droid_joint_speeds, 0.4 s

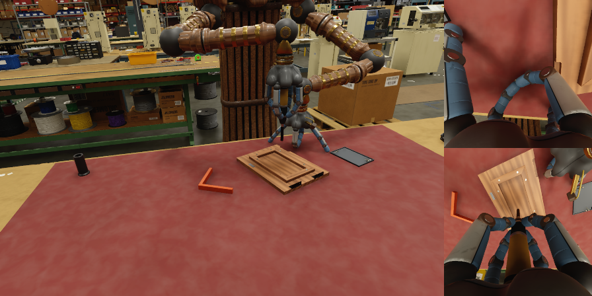R joints 33 81 -88 102 81 -93 23, 670 -78 241, 1 1 -100, 71 71 1, 24, tips 0 -21 177, 23 1 178, 0 23 178, -21 2 179. L joints 41 61 -110 113 55 -85 -139, 512 68 5, 0 0 -100, 79 -62 0, 0, tips 0 7 162, 133 0 168, 0 -8 162, -134 0 167. Torso joints 360. Base. Camera 1594 -454 589, -89 13 -44, 17 98 -5

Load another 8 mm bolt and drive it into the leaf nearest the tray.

[0.00, 0.00, 0.00, 0.00, 0.00, 0.00, 0.00, 0.95, 0.000, 0.000, 0.000, 0.000, 0.000, 0.000, 0.000, 0.000, 0.000, 0.000, -0.003, 0.000, 0.00, 0.06, 0.08, 0.09, 0.08, -0.08, 0.03, 1.00, 0.000, 0.000, 0.000, -0.013, 0.000, 0.007, 0.000, 0.000, 0.000, 0.009, 0.000, 0.006, 0.000, 0.000, 0.000, 0.000]
